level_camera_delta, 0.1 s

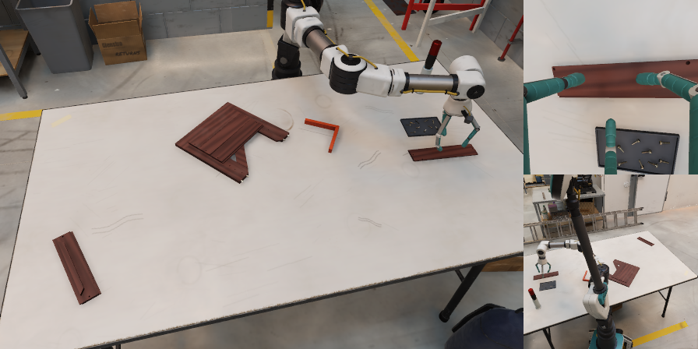R 673 977 1005, 19 98 -3, -88 18 44, 78, tips 0 -46 200, 39 22 200, -39 23 200. Base. Camera 1783, 1 76 66, 100 -1 0

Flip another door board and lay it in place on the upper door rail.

R506500496492460493501t500500500i501501500m499501500 B500500500
